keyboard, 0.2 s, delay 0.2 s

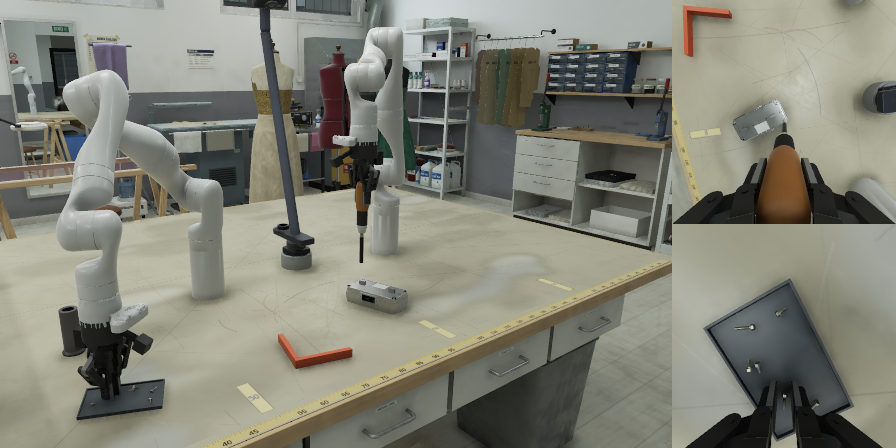R -431 570 906, 0 100 0, -25 0 -97, 14. L 72 311 1423, -1 100 -1, -46 1 89, 36. Camera 599, 0 27 96, 100 0 0

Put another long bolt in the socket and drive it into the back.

R> a5 r12 w1 j1 x5 L> x16
